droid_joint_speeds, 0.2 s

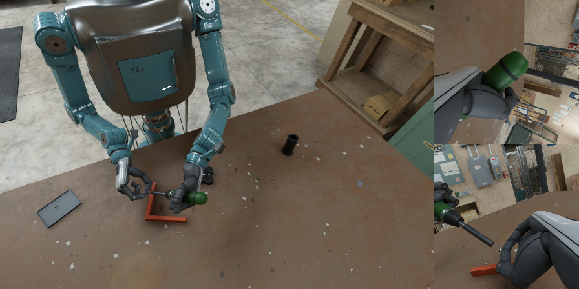R joints 2 11 -19 118 -22 -40 95, 531 -140 87, 66 58 -48, 71 -69 15, 0, tips 18 40 106, 19 53 107, 7 45 63. L joints 48 1 -38 74 54 -26 120, 650 -105 224, 32 -85 41, -63 13 76, 0, tips 35 -64 103, 20 -38 68, 5 -38 66. Torso joints 255. Base. Camera 893 -102 744, -54 28 -79, 43 90 3

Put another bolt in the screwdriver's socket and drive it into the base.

[0.09, -0.10, -0.03, -0.02, -0.06, -0.13, -0.04, 1.00, 0.000, 0.000, 0.000, 0.000, 0.000, 0.000, 0.000, 0.000, 0.000, 0.00, 0.00, 0.00, 0.00, -0.01, 0.00, 0.00, 1.00, 0.000, 0.000, 0.000, 0.000, 0.000, 0.000, 0.000, 0.000, 0.000, 0.000, 0.000, 0.000, 0.00]
